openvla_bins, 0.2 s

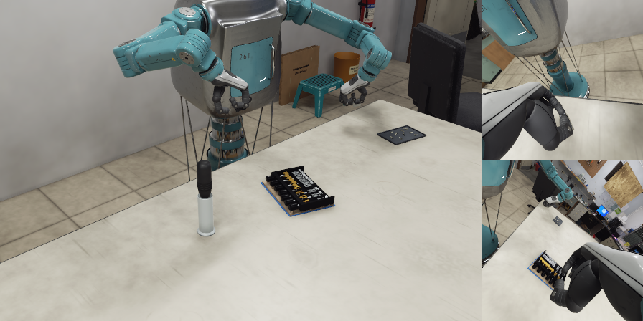R -23 -123 1381, 0 88 48, 92 -18 34, 7, tips 18 31 107, 18 63 108, 6 44 74. L 417 -202 1926, 26 72 64, 96 -16 -21, 0, tips 18 -38 105, 19 -56 108, 6 -45 63. Base. Camera 823, 0 -88 -48

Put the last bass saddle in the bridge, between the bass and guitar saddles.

128 128 128 128 128 128 18 128 128 128 128 128 128 128 128 128 128 128 128 128 128 128 0 128 128 128 128 128 128 128 128 128 130 118 128
